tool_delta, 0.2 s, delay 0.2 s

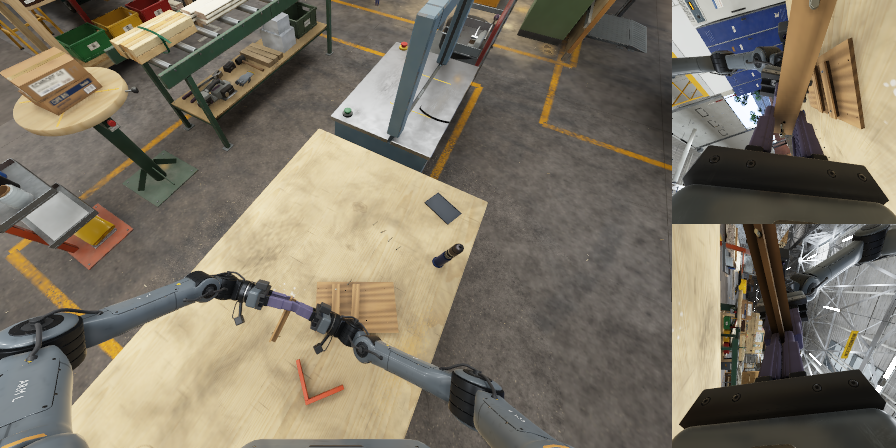R -136 767 79, -89 -26 38, 7 -89 -46, 6. L -152 762 87, 96 20 -22, -8 88 47, 28. Base. Head 0 64. Camera 930, 0 90 44, 100 0 0

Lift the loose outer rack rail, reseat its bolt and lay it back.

R499502509499500500501 L502498509501501500472 B500500500 E501500
